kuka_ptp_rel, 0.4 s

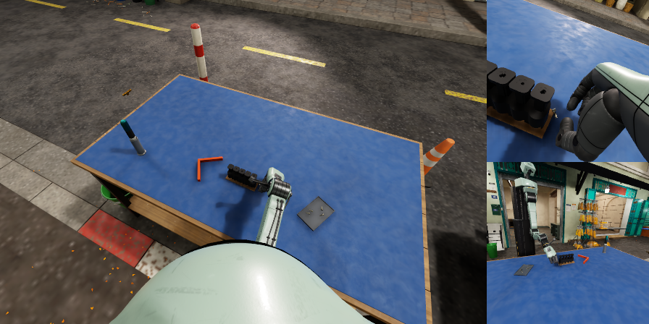R joints 24 5 94 12 -60 13, 614 -151 31, 18 29 -94, 85 -53 -1, 6, tips 22 38 129, 24 74 130, 8 52 90, -13 49 80. Torso joints 673. Base. Camera 104 -7 886, 61 -6 -79, -10 -100 0

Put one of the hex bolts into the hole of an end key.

PTP_REL {A1 0.07, A2 -0.11, A3 -1.92, A4 0.72, A5 2.29, A6 -0.76}
GRIP(5.2)
